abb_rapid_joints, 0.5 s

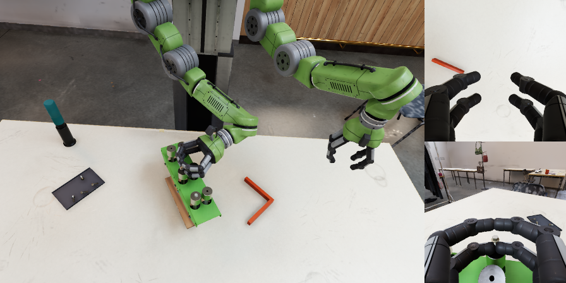R joints -50 15 21 43 59 126 -30, 525 -37 962, 59 -78 -19, -80 -60 0, 0, tips 18 -6 129, 18 4 129, -18 7 130, -18 -8 130. L joints 30 6 60 48 62 -150 -79, 499 442 1019, 0 0 -100, 35 94 0, 42, tips 18 29 147, 18 -29 147, -18 -29 146, -18 29 147. Torso joints 798. Base. Camera 970 25 1591, -66 4 -75, -2 100 7
T_ROB_R: MoveAbsJ [-50.4,14.8,20.7,43.2,59.4,125.6,-30.3], vmax, fine, tool0;
T_ROB_R: g_MoveTo 0.0;
T_ROB_R: Set_thumb [18.4,-6.2,129.0];
T_ROB_R: Set_index [18.4,4.4,128.8];
T_ROB_R: Set_middle [-18.4,7.3,129.8];
T_ROB_R: Set_ring [-18.4,-7.6,129.7];
T_ROB_L: MoveAbsJ [30.3,6.5,59.6,47.7,61.8,-149.9,-78.9], vmax, fine, tool0;
T_ROB_L: g_MoveTo 42.1;
T_ROB_L: Set_thumb [18.4,29.1,146.6];
T_ROB_L: Set_index [18.4,-29.0,146.6];
T_ROB_L: Set_middle [-18.4,-28.9,146.4];
T_ROB_L: Set_ring [-18.4,29.2,146.5];
Set_torso [798.1];
Set_base [0.0,0.0,0.0];

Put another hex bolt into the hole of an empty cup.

T_ROB_R: MoveAbsJ [-50.5,14.6,20.6,43.2,59.3,125.7,-30.1], vmax, fine, tool0;
T_ROB_R: Set_thumb [18.4,0.7,124.6];
T_ROB_R: Set_index [18.4,-6.5,121.2];
T_ROB_R: Set_middle [-18.4,-5.8,121.6];
T_ROB_R: Set_ring [-18.4,5.0,122.2];
T_ROB_L: MoveAbsJ [30.2,6.4,59.6,47.8,61.8,-149.9,-78.9], vmax, fine, tool0;
T_ROB_L: g_MoveTo 41.6;
T_ROB_L: Set_thumb [18.4,28.2,146.9];
T_ROB_L: Set_index [18.4,-28.6,146.7];
T_ROB_L: Set_middle [-18.4,-29.5,146.3];
T_ROB_L: Set_ring [-18.4,29.9,146.6];
Set_base [0.2,0.0,0.0];
